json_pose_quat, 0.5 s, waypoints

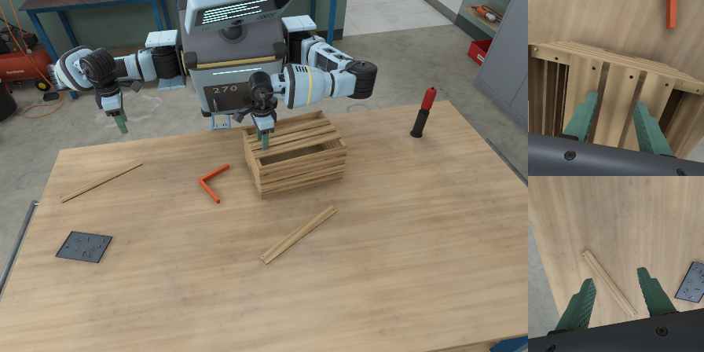R 340 -388 267, -1 -1 -100, 99 15 -1, 52. L 401 53 173, 0 -2 -100, -99 -15 0, 44. Base. Camera 1275 -36 931, -68 7 -73, 14 99 -4
{"right": {"position": [0.340, -0.388, 0.267], "rotation": [0.000, 0.650, 0.760, -0.005], "gripper": 0.052}, "left": {"position": [0.401, 0.053, 0.173], "rotation": [0.008, 0.760, -0.650, 0.006], "gripper": 0.044}, "base": [0.000, 0.000, 0.000]}

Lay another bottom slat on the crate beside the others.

{"right": {"rotation": [0.004, 0.651, 0.759, -0.005]}, "left": {"position": [0.419, 0.066, 0.199], "rotation": [0.008, 0.770, -0.638, 0.006], "gripper": 0.042}}
